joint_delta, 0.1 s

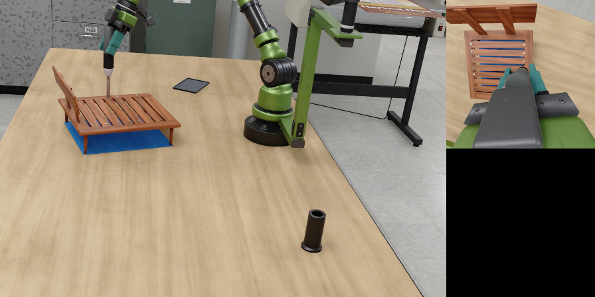R joints 57 39 68 82 -45 68 -42, 523 -67 238, 38 23 -90, 50 -87 0, 36. Camera 432 1802 748, -14 -90 -40, -99 11 10

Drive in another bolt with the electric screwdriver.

R500498500500500500500490
